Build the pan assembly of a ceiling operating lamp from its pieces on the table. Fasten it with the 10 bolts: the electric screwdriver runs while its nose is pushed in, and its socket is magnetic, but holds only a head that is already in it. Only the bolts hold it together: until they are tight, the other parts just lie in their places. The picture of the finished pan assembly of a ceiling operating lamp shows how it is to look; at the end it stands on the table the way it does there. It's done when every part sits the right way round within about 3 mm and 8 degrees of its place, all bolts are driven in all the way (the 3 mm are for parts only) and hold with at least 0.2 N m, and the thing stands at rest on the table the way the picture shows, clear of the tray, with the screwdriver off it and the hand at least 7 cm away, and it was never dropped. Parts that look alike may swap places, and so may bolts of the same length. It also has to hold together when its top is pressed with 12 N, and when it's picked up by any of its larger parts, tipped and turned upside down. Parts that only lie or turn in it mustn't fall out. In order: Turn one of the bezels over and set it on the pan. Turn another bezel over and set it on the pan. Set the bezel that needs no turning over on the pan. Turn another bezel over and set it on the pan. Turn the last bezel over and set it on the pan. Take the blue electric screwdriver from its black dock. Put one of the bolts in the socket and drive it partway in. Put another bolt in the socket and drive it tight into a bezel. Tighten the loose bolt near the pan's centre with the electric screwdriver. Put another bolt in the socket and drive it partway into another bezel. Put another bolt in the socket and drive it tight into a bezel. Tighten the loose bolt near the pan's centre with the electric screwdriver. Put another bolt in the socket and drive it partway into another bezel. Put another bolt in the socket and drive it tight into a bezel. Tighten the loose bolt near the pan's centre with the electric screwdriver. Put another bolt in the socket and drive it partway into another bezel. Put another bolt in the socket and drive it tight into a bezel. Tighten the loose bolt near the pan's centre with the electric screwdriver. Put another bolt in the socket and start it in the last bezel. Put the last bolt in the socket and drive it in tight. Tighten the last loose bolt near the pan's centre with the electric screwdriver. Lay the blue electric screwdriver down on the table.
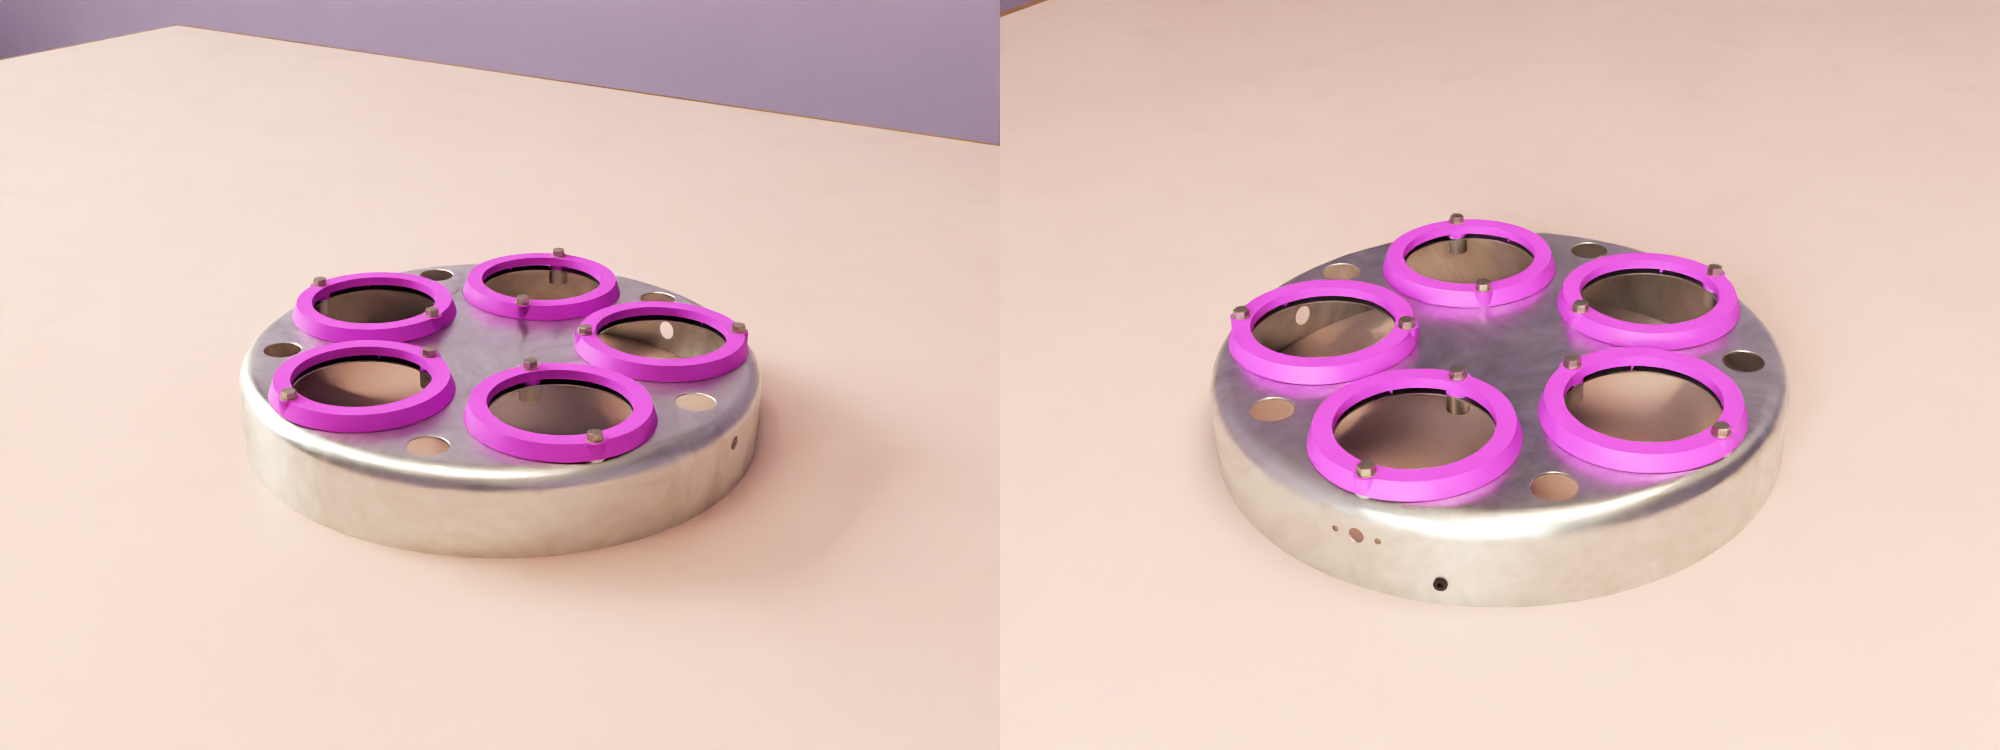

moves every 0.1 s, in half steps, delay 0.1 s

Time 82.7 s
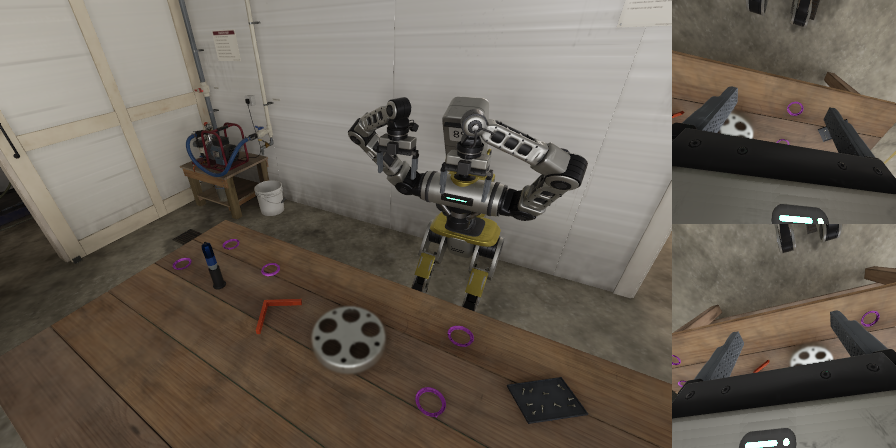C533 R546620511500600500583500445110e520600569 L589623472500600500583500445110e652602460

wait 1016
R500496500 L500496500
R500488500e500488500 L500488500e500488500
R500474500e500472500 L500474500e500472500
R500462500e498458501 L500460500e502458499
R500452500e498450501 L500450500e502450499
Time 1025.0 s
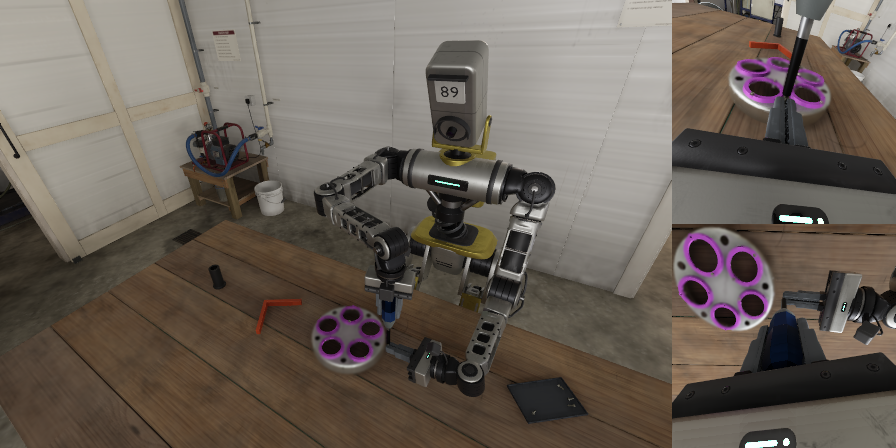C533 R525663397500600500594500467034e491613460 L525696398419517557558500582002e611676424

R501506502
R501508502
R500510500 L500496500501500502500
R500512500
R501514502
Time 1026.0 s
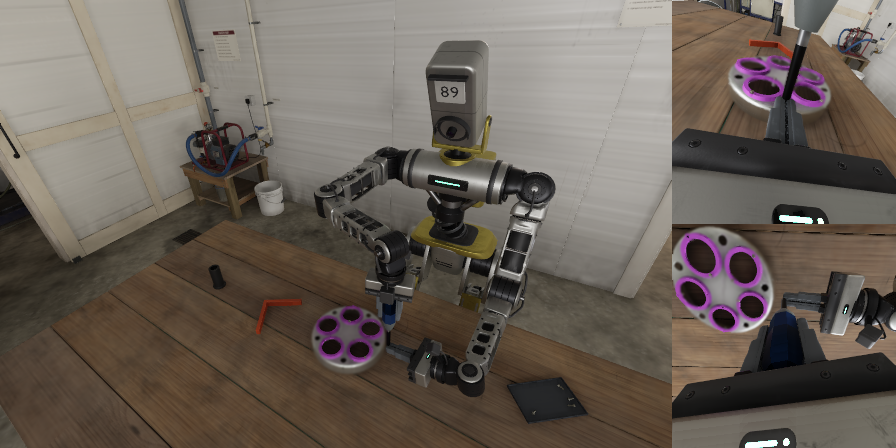C533 R525665397500600500594500467034e491614460 L525696398420517557558500582002e611676424

R500496500
R500494500
R501496502
hold
hold
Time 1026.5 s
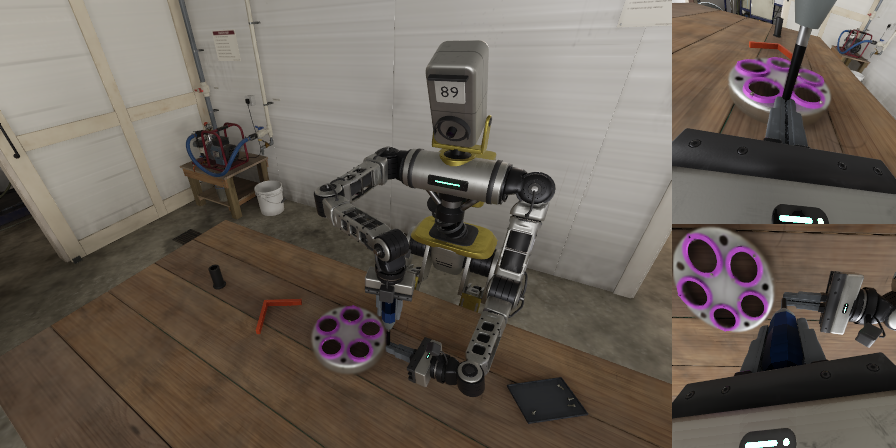C533 R525664397499600500594500467034e491613460 L525695398420516557558500582001e611676424

hold
hold
hold
hold
hold
L500500500
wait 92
L500500500500500500514
L500500500500500500510
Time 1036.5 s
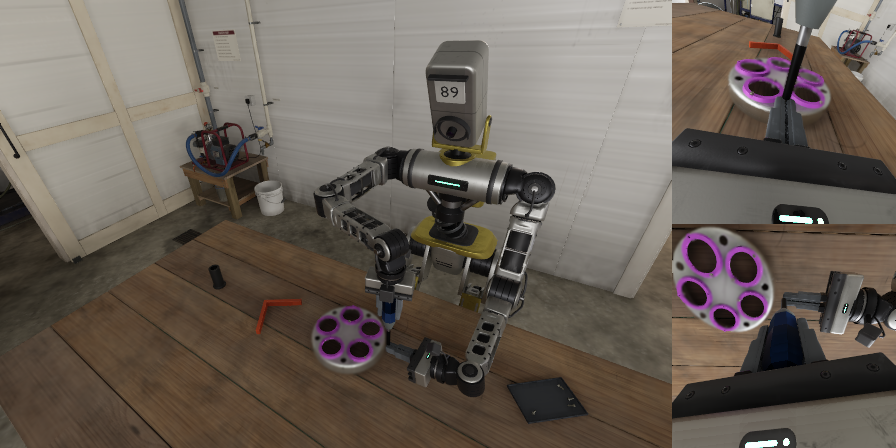C533 R525664397499600500594500467034e491613460 L525696398419516557558500582001e611676424

hold
hold
R496492505 L508496495
R492482517 L522486486497500499500
R479482538 L538484478483504499500
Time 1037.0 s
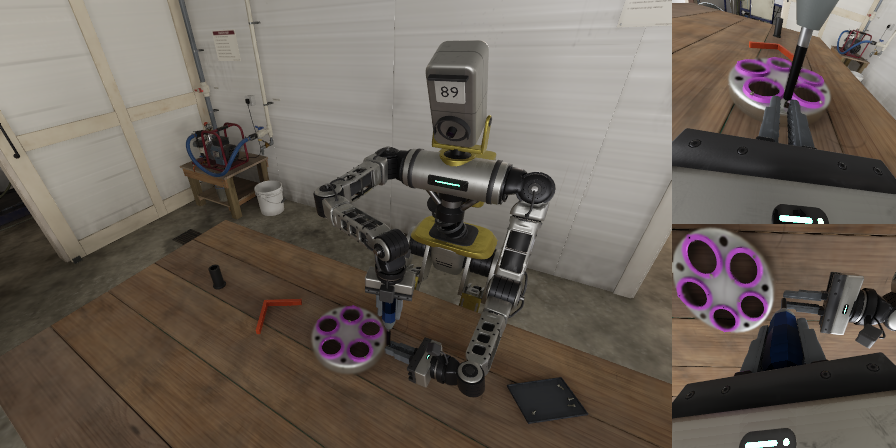C533 R525663398500600500594500467034e489613461 L526695397419516557558500582011e612676424

R463496565 L551488472458508501500
R452510584 L556496473436516501500
R451512590 L556504475422524501500
R454510590 L554508477419532501500
R454512590 L556510475420538498500
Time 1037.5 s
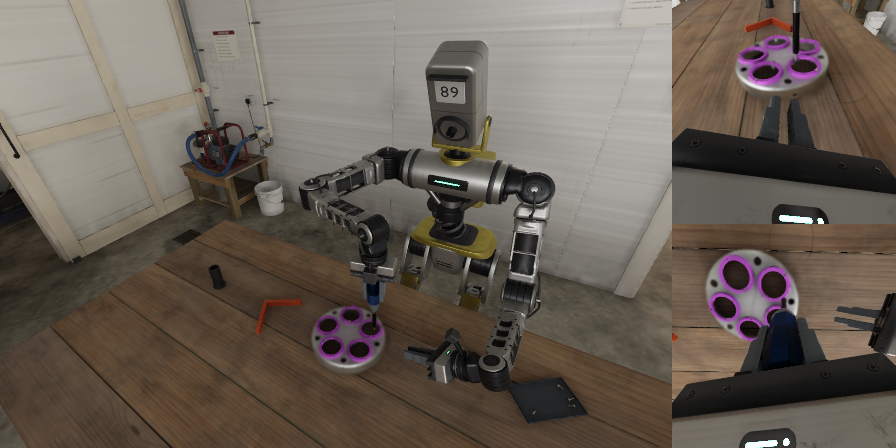C533 R515664417500600499594500467034e475615480 L540694390427544552568539562011e623676418

R454512587 L556510475421542497500
R454508583 L557510477425548494500
R461506571e475496579 L557510477431554493500
R470506553 L556506475435560492500
R484504530 L556504475440564492500
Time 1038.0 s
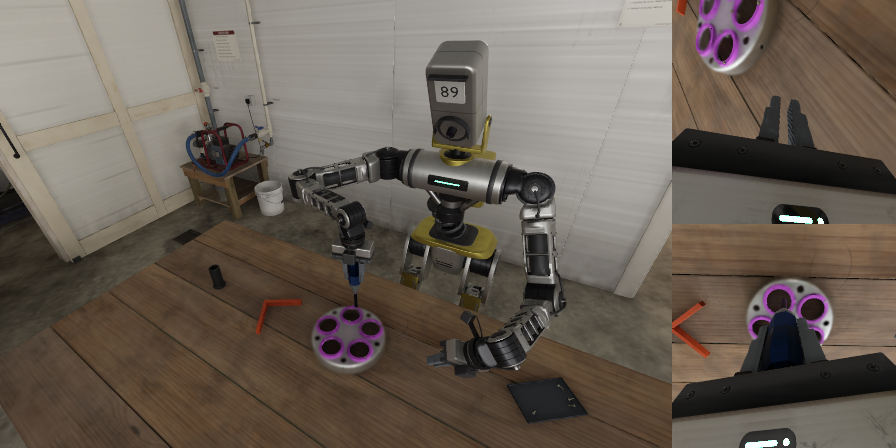C533 R503667438500600499594500467034e466616502 L555696383449578536582557492011e634671410

R494500513 L557504477444568491500
L556504475448572491500
L554504477456576491500
L551502476460580490500
L550502477464582493500
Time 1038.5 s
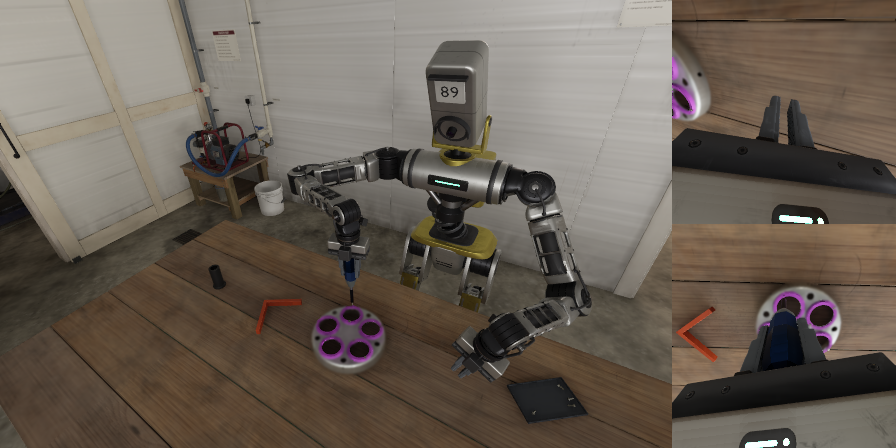C533 R502667441500600500594500467034e466616503 L569697377475595518555530422011e644663403

L548502478470584494500
L549502480474586493500
L546500479480588494500
L546500479483588497500
L545500480486588497500
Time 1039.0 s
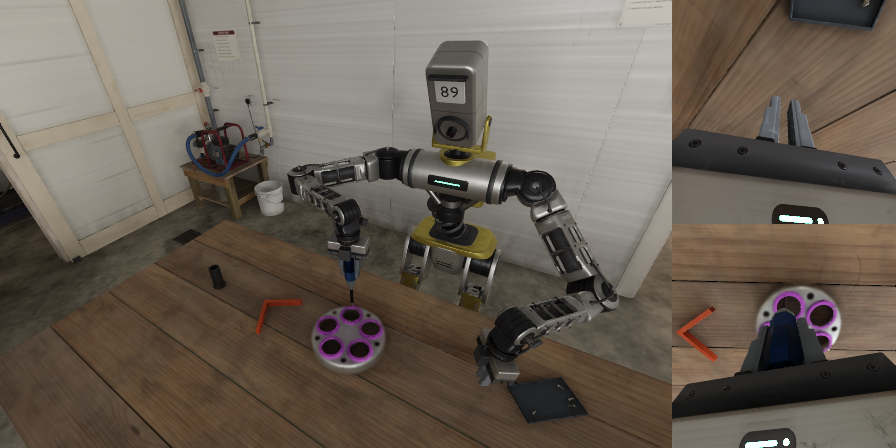C533 R502667441500600500594500467034e466616503 L582698371490599507481505402011e652655398

R500498500 L544500483489590498500
L541500485491590501500
L541500485493590500500
L540500484493590500500
L538498485493590500500
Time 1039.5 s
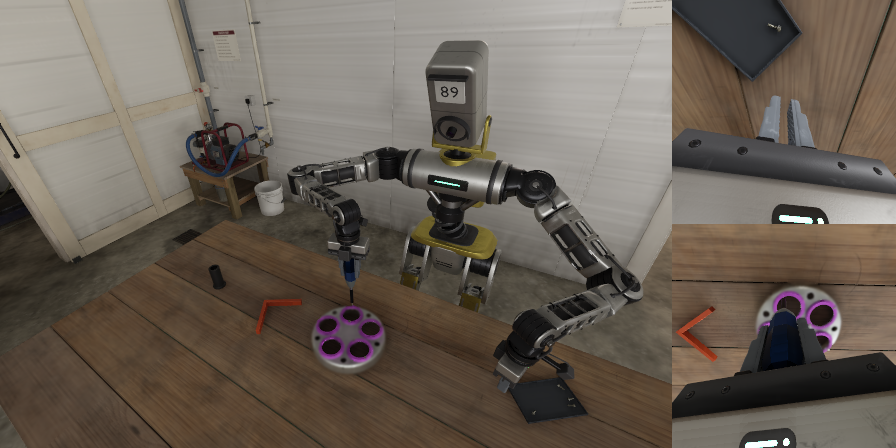C533 R502667441500600500594500467034e466616503 L593698366495600504415498448011e661647397

L541498485494590499500
L539498486494590499500
L540498484494590499500
L540498484496590498500
L538508485496584498500
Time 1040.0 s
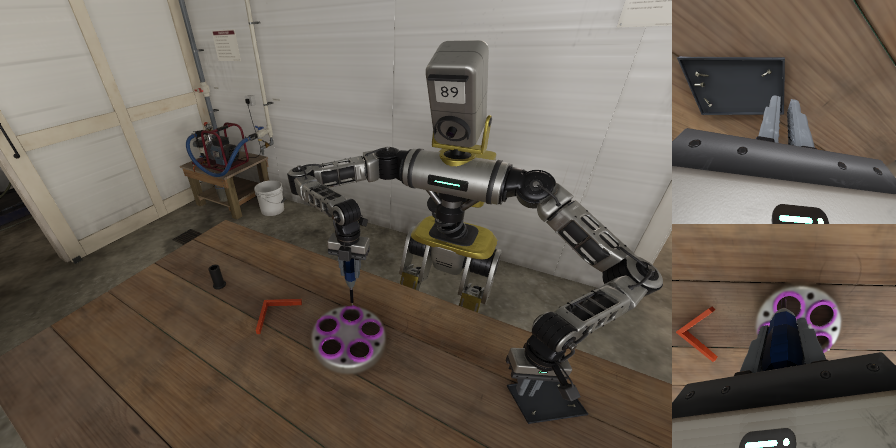C533 R502668441500600500594500467034e466616503 L604697362498600501404498528011e668641397

L532524486497574499500
L525534491499552498500
L514538496499526498500
L507530500499510498500
L503514501
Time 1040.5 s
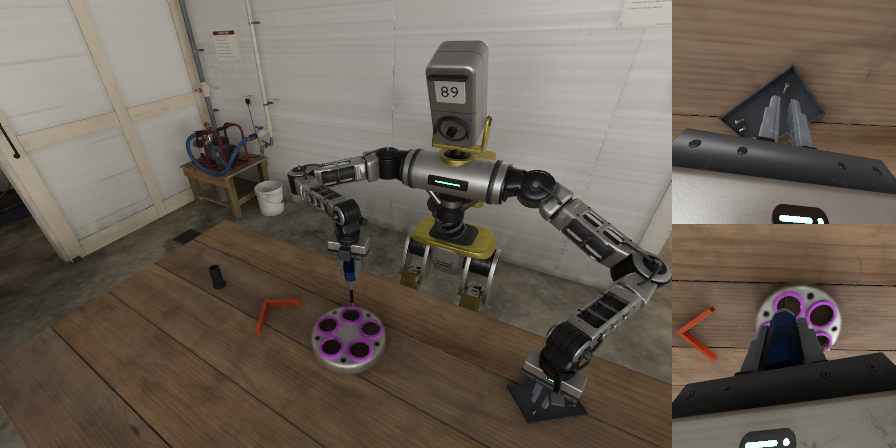C533 R502668441500600500594500467034e466616503 L610704360500600500428500569011e671640399

hold
hold
hold
hold
hold
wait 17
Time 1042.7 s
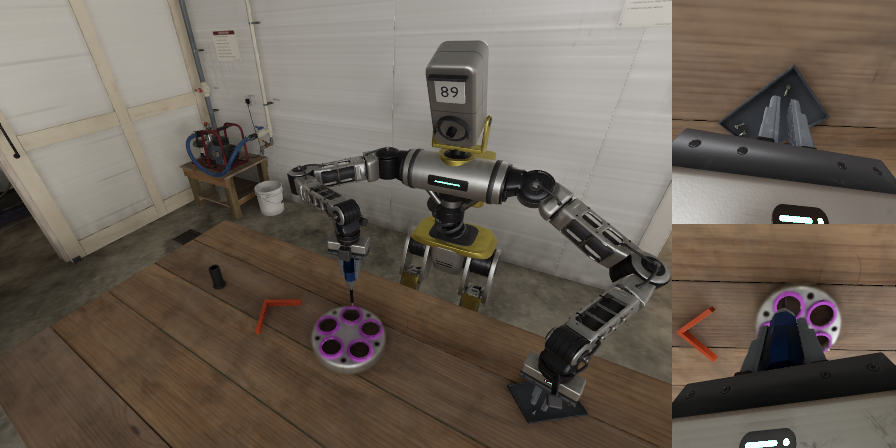C533 R502667441500600500594500467034e466616503 L610705360500600500428500569011e671640399

hold
hold
hold
hold
hold
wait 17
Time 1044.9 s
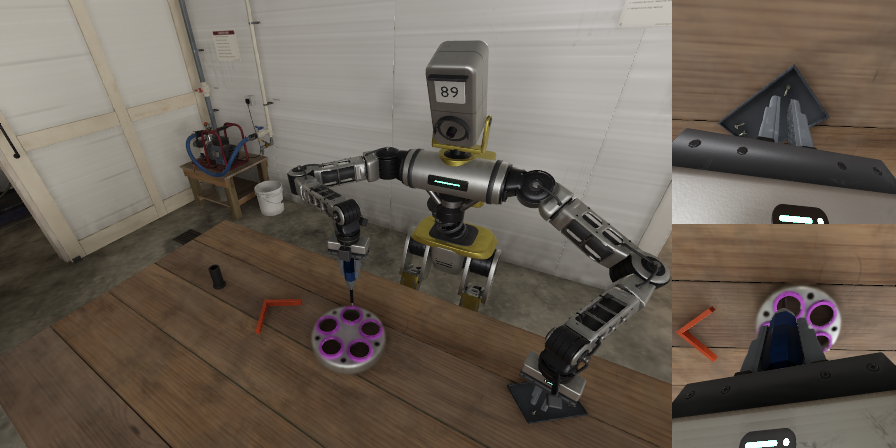C533 R502668441500600500594500467034e466616503 L610705360500600500428500569011e671640399

hold
hold
hold
hold
hold
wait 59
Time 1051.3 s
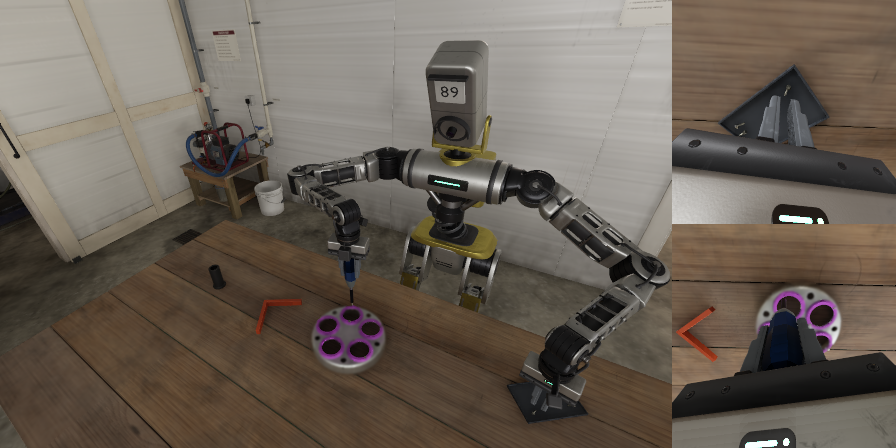C533 R502667441500600500594500467034e466616503 L610705360500600500428500569011e671640399

hold
hold
hold
hold
hold
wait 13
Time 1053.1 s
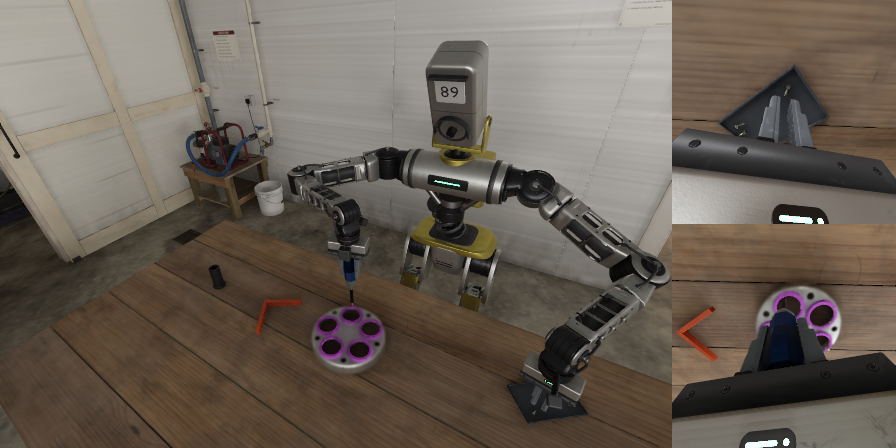C533 R502667441500600500594500467034e466616503 L610705360500600500428500569011e671640399

hold
hold
hold
hold
hold
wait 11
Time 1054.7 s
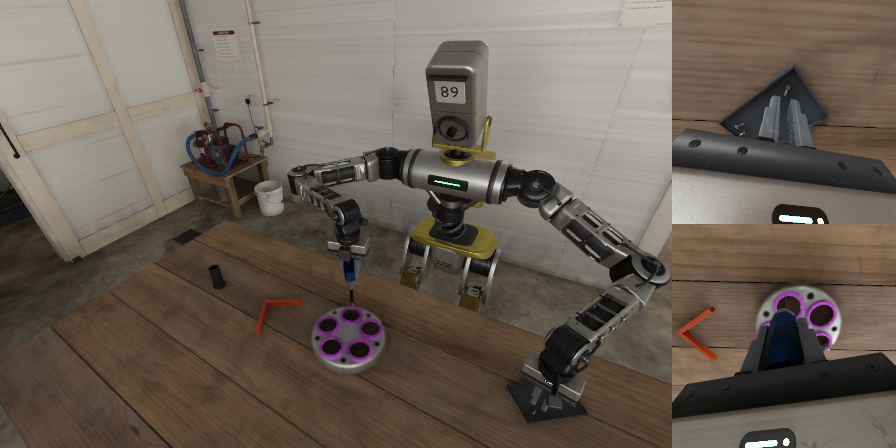C533 R502667441500600500594500467034e466616503 L610705360500600500428500569011e671640399

hold
hold
hold
hold
hold
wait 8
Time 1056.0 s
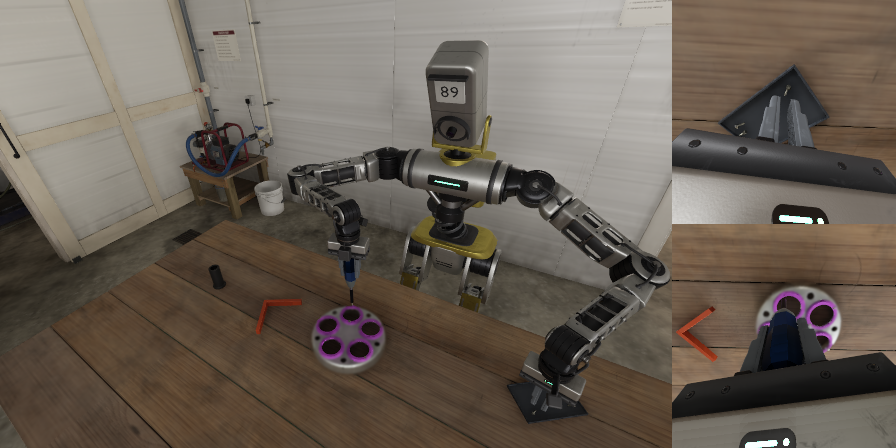C533 R502667441500600500594500467034e466616503 L610705360500600500428500569011e671640399

hold
hold
hold
hold
hold
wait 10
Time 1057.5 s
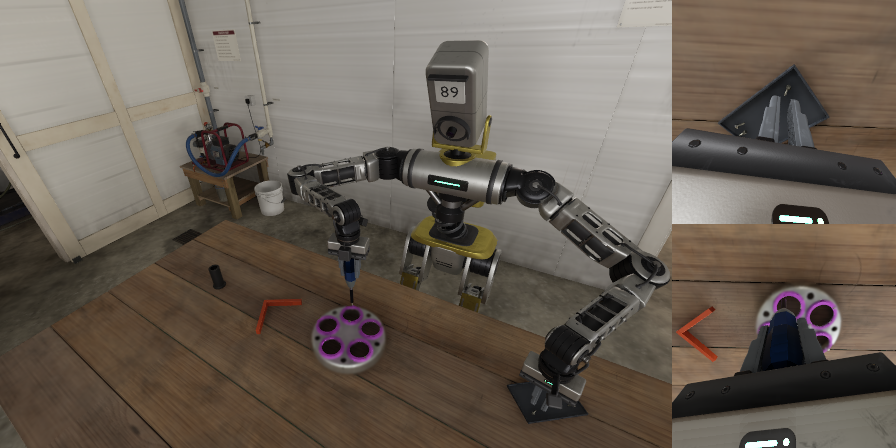C533 R502667441500600500594500467034e466616503 L610705360500600500428500569011e671640399

hold
hold
hold
hold
hold
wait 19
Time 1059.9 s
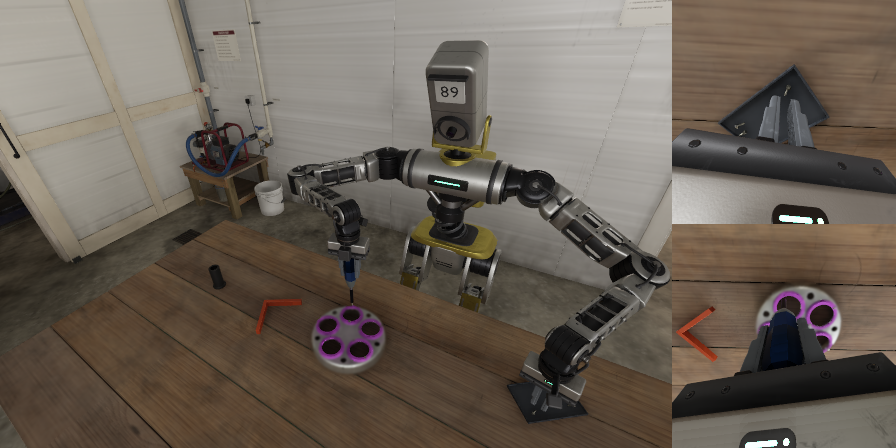C533 R502668441500600500594500467033e466616503 L610705360500600500428500569011e671640399

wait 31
L500502500
R501500502 L498514501
R504504502 L498526501501502502500
R505506504 L498526501
R504506502 L500520500500502500500
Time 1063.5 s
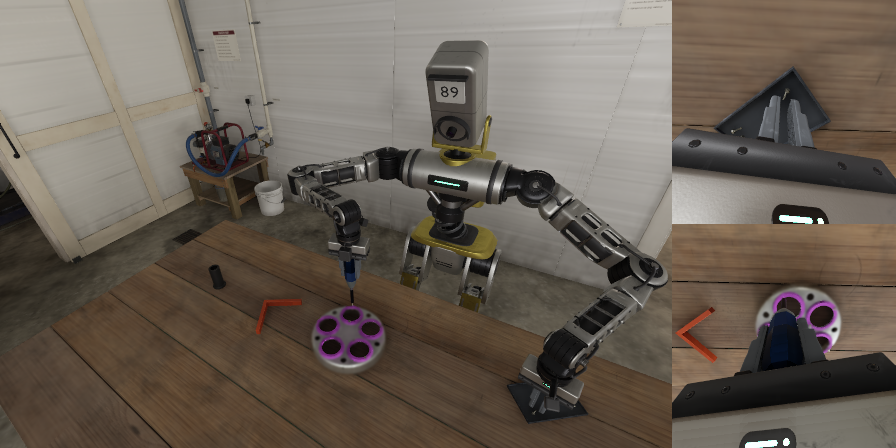C533 R503669441500600500594500467033e466617503 L610709360499600500429499570011e670642399

R501506502 L500512500
R501504502 L500506500
R501502502 L500504500
R501502502 L500506500
R502502499
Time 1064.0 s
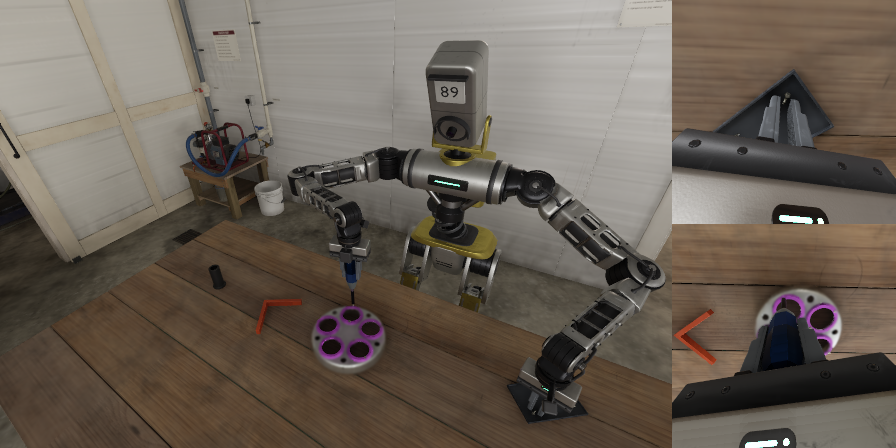C533 R503670442500600500594500467033e466618504 L610712360500600500429500570011e669643399

L499502498
R502498499 L499502498
R502496503
R501498504
R498498504
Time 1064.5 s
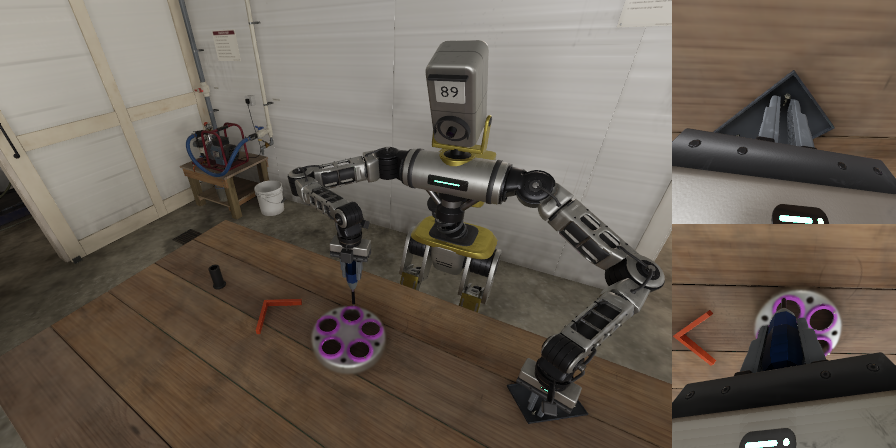C533 R503670442500600499594500467033e466618504 L610712360500600500429500570011e669643399

R496498501
R494498499
R497498495
R501498494
R504498495
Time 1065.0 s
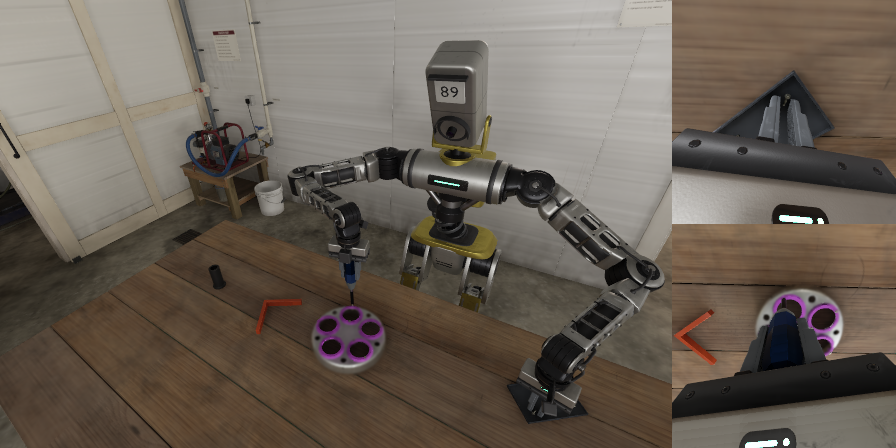C533 R502670442500600500594500467033e466618504 L610712360500600500429500570011e669643399

R506498498
R506496501
R502496503
R499498503
R497500499
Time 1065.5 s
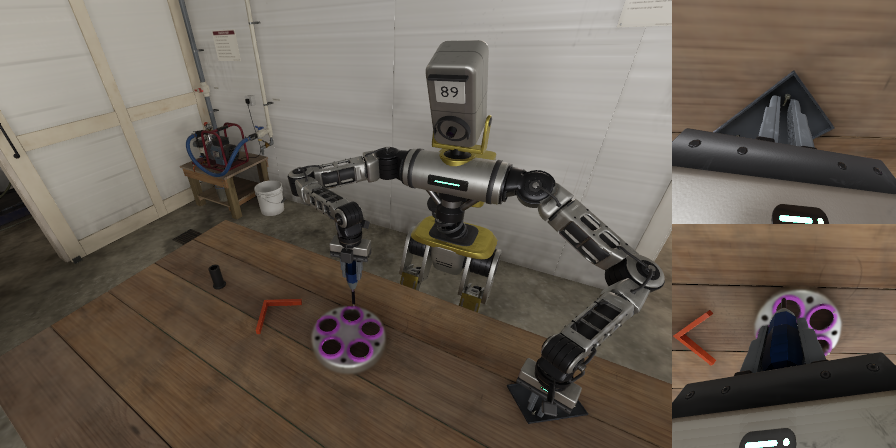C533 R503670442500600500594500467033e466618504 L610712360500600500429500570011e669643399

hold
R499500498
hold
hold
hold
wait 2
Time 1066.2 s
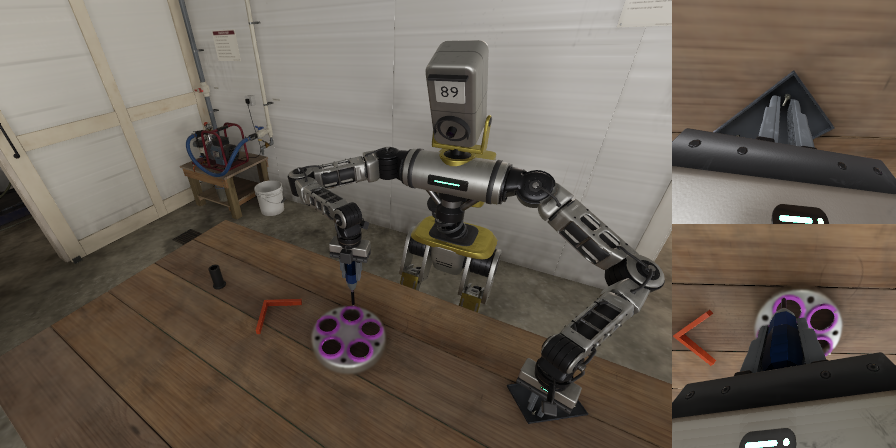C533 R503671442500600500594500467033e466618504 L610712360500600500429500570011e669643399

hold
hold
hold
hold
hold
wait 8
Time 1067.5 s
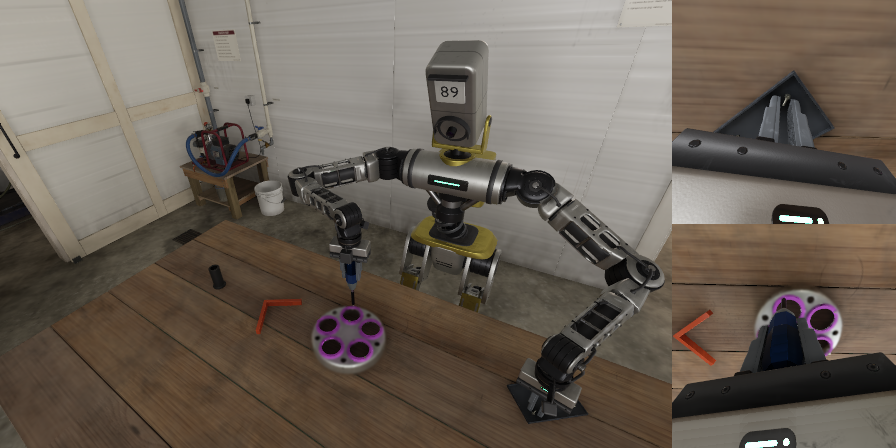C533 R503671442500600500594500467033e466618504 L610712360500600500429500570011e669643399

hold
hold
hold
hold
hold
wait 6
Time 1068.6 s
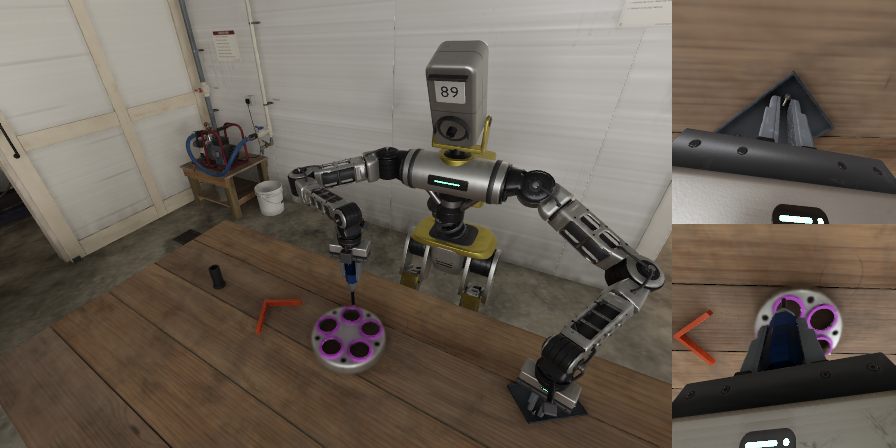C533 R503671442500600500594500467033e466618504 L610712360500600500429500570011e669643399

hold
hold
hold
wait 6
L500502500500500500489
hold
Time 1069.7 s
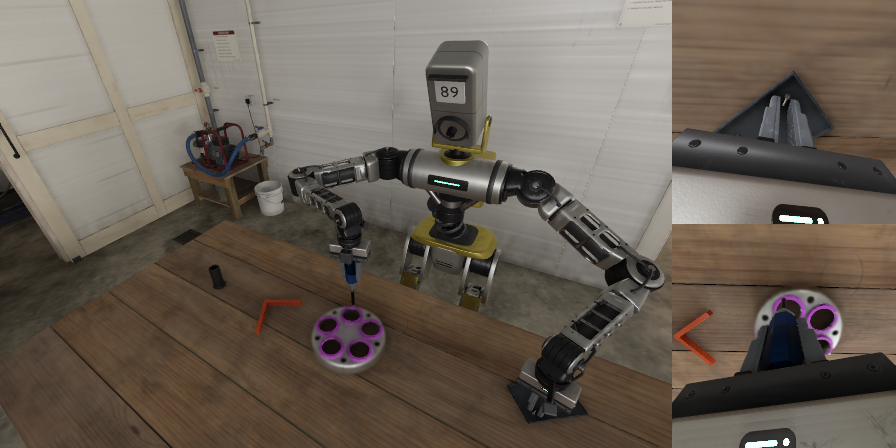C533 R503671442500600500594500467033e466618504 L610712360500600500429500570007e669643399

R498500501
R496500501
R496502501
hold
R500502500
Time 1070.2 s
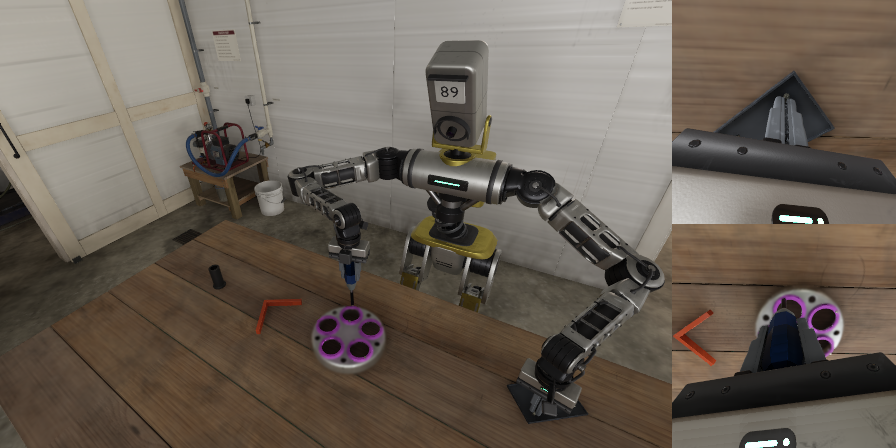C533 R502671442500600500594500467033e466618504 L610712360500600500429500570002e669643399

R500502500
R500502500
R500502500
R500502500
hold
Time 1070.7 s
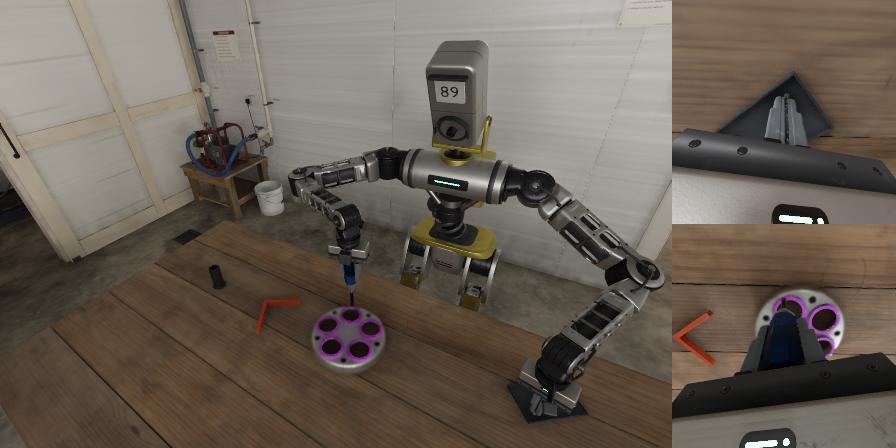C533 R502672442500600500594500467033e466618504 L610712360500600500429500570002e669643399

hold
hold
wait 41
L500492500
L498470501500498500500
L488452503502486503500
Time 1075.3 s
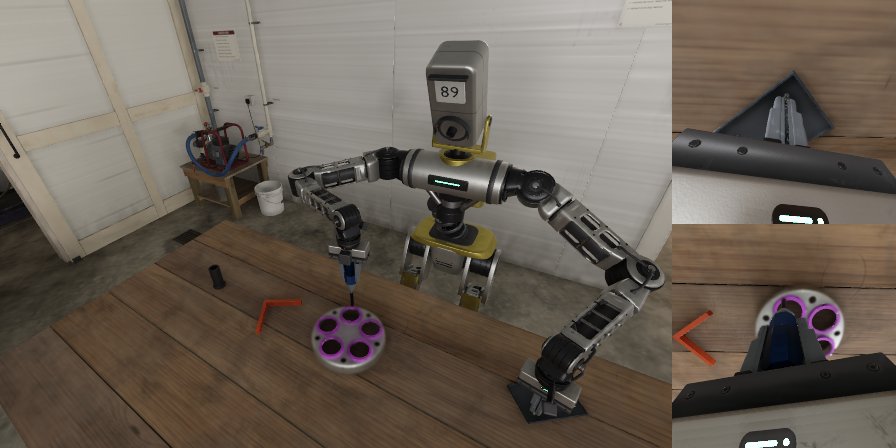C533 R502672442500600500594500467033e466618504 L610710360500600500429500570002e669642399

R500500500 L473446513504464507500
L458456520508442509500
R501500502 L444474525513428508500
L438492529517420508500
R498500501 L434498531519418507500
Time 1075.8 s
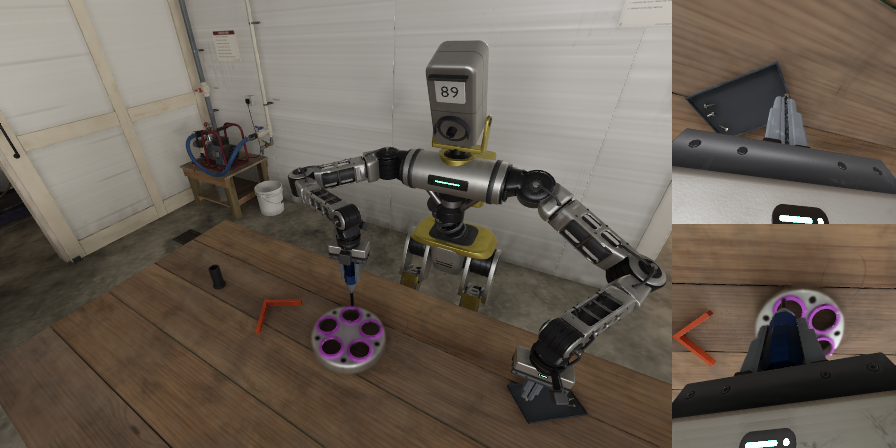C533 R502672442500600500594500467033e466618504 L600700364492600506405491531002e666644397

L435496533519418507500
R498500501 L438494533520420506500
L440494532525420505500
R500502500 L440494532527420504500
R500504500 L439496531529420500500
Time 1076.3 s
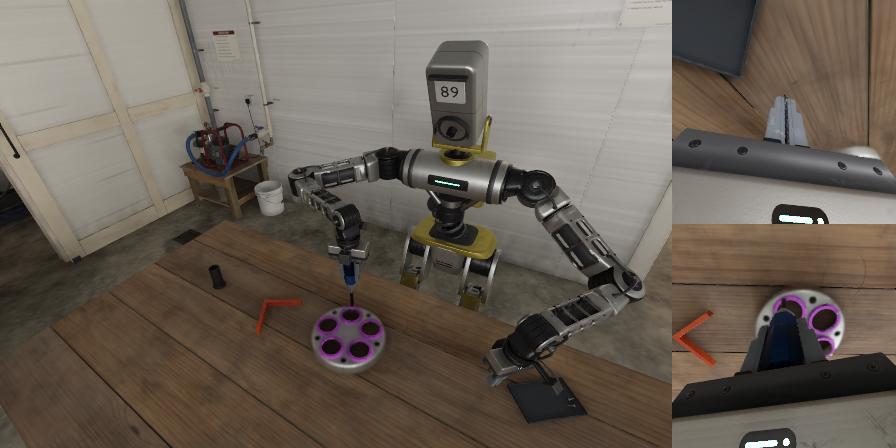C533 R502672442500600499594500467033e466619505 L583699373479597515411488456002e658652398

R500506500 L437496532531422499500
R500508500 L437496532532422498500
L436496530534424497500
L435496528537424495500
L437496527539426494500
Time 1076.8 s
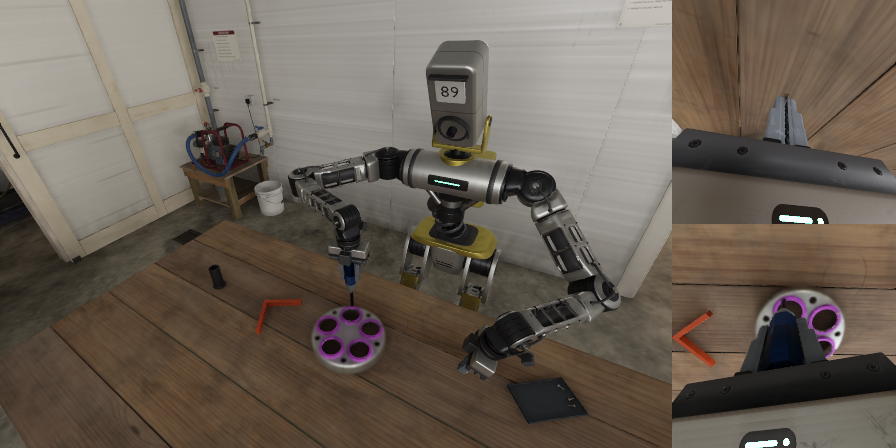C533 R502672442500600500594500467033e466619505 L566697381467591524462510408002e647659400

R498506501 L438496529539426491500
L439494531541428490500
L437492532544430490500
R499504498 L439494531546430489500
L439494531546430486500
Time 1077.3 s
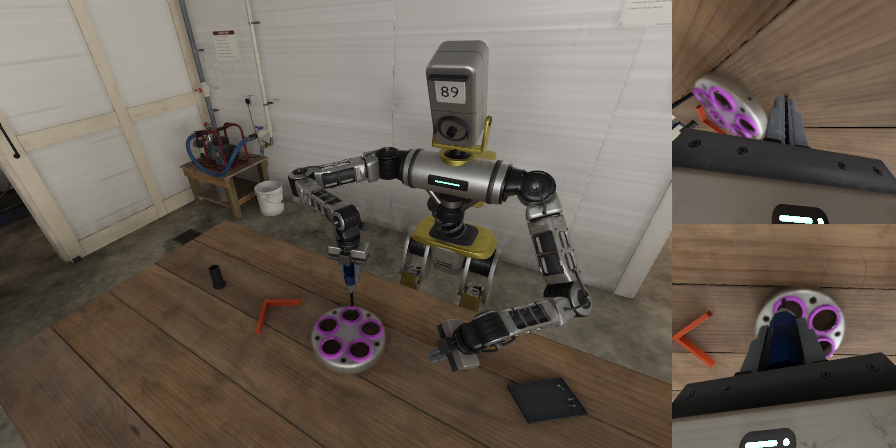C533 R502673442500600500594500467033e466619505 L550696389456584532527546416002e636666404

R500506500 L440494532548432485500
L439492531551434486500
R501506502 L438494529552436485500
L438494529554438484500
L438494529554440481500
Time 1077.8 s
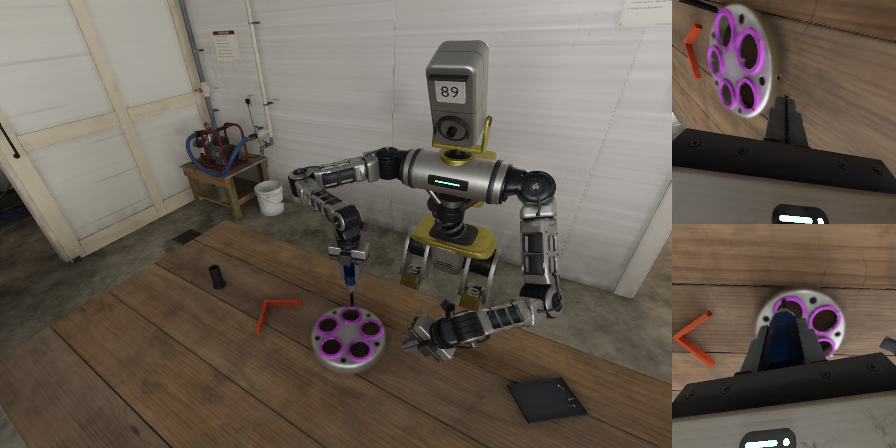C533 R502673442500600500594500467033e466619505 L533694398445574539571566475002e623671411

R500506500 L438494529556442480500
L439492531558444479500
L440492532561446479500
L439492531562448478500
L439494531561450477500
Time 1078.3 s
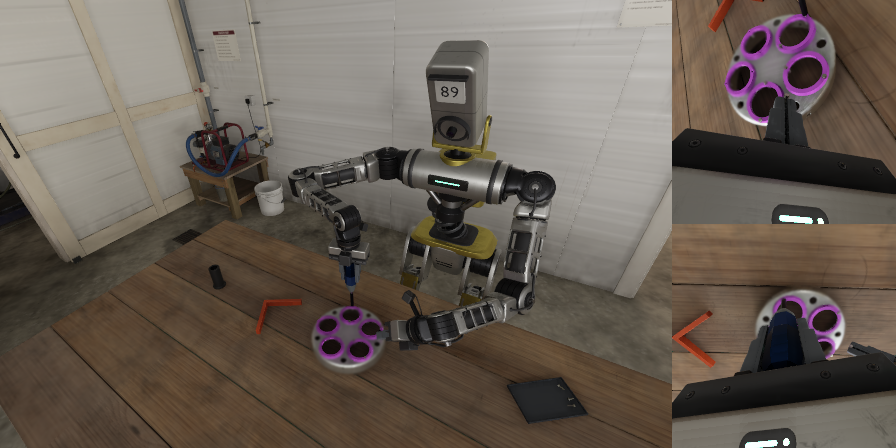C533 R502673442500600500594500467033e466619504 L517692406437563545577544546002e610673419

L442494528558454476500
L448504527549462480500
L456516524536474486500
L464530521522484490500
L472538516
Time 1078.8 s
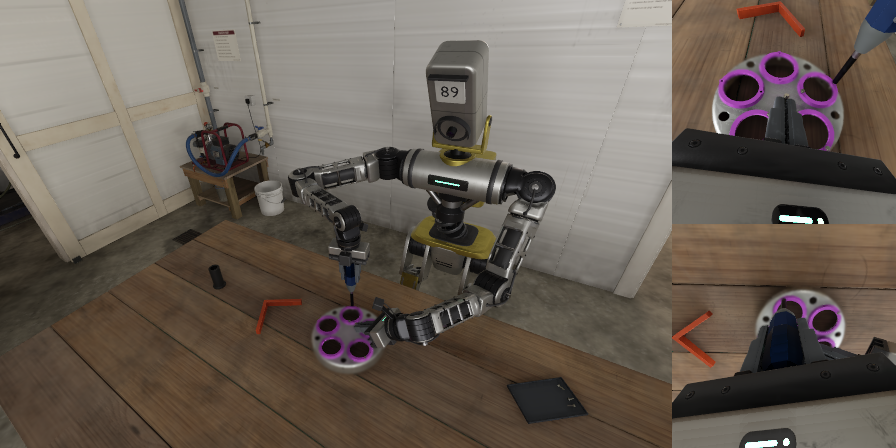C533 R502673442500600500594500467033e466619504 L503694414431553549559503580002e600672426

L480538513
L490528507
L497522502500500500500
L498518501
L500516500
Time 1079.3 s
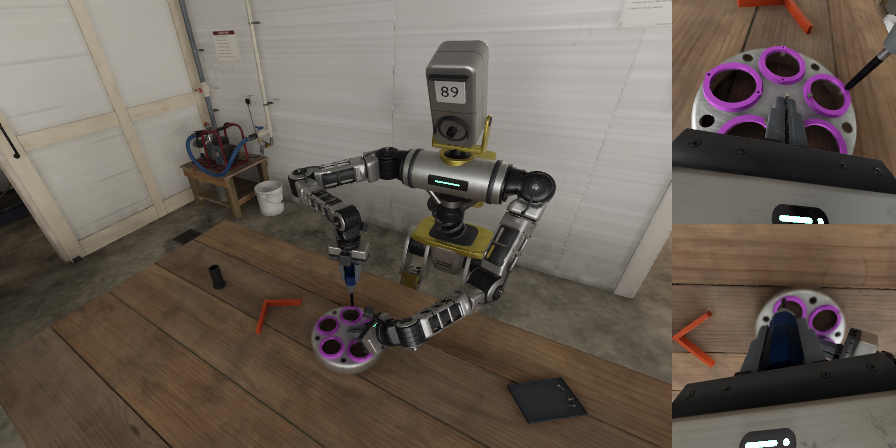C533 R502673442500600500594500467033e466619504 L499702416431553549558500581002e598672428

hold
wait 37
R500506500
hold
R499508498
hold
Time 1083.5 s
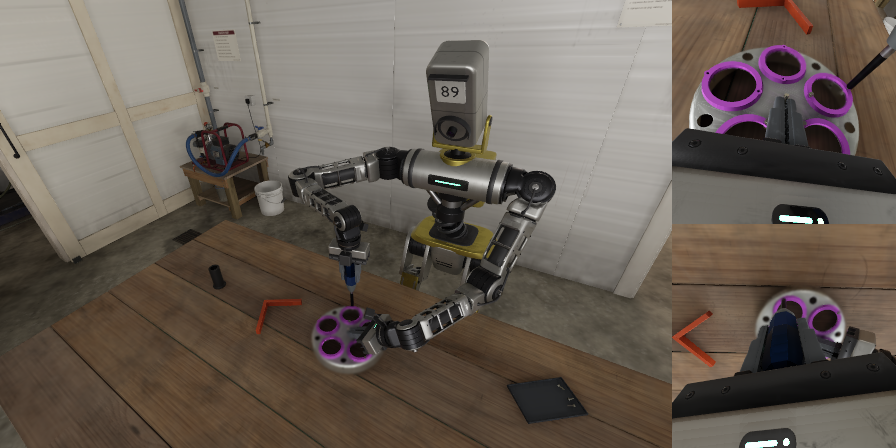C533 R502673442499600500594500467033e466619504 L499702416430552549558501581002e598672428

R499508498
R498508501
hold
hold
R499508498
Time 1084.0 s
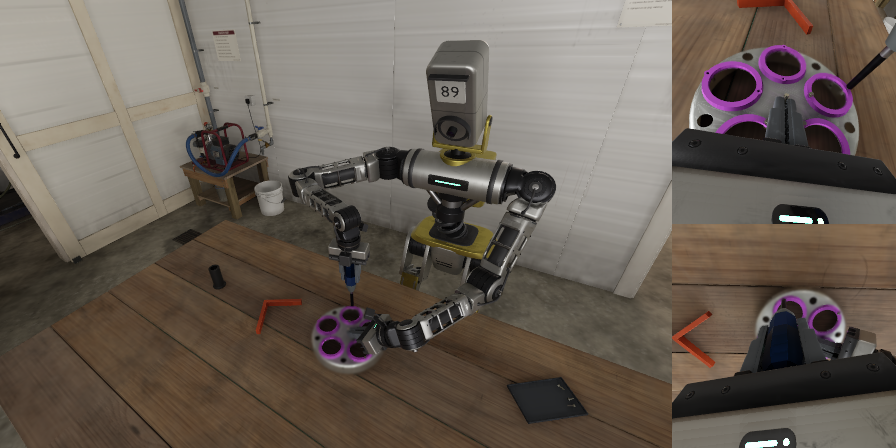C533 R502673442500600499594500467033e466619505 L499702416430552549558501581002e598672428

hold
hold
R500508500
hold
hold
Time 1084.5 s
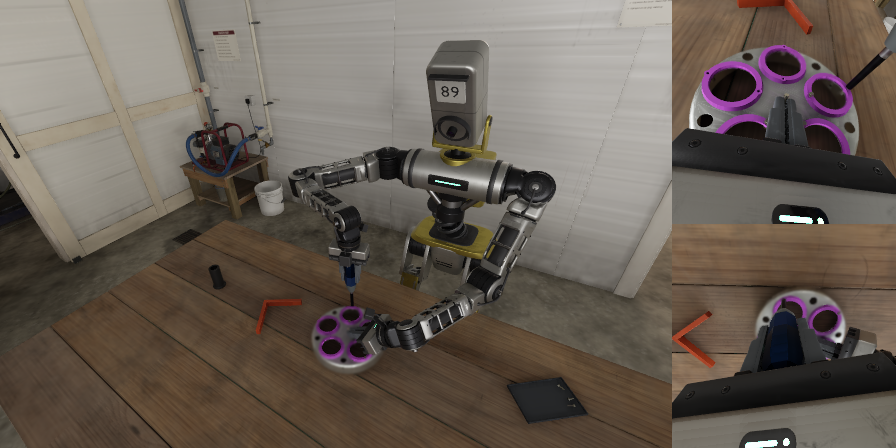C533 R502673442499600500594500467033e466619504 L499702416430552549558501581002e598672428

hold
hold
hold
hold
hold
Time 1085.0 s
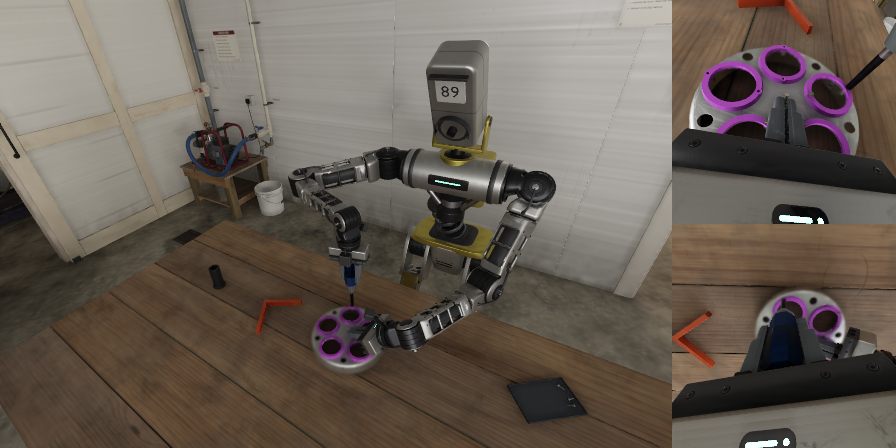C533 R502674442499600500594500467033e466619504 L499702416430552549558501581002e598672428

hold
hold
hold
hold
hold
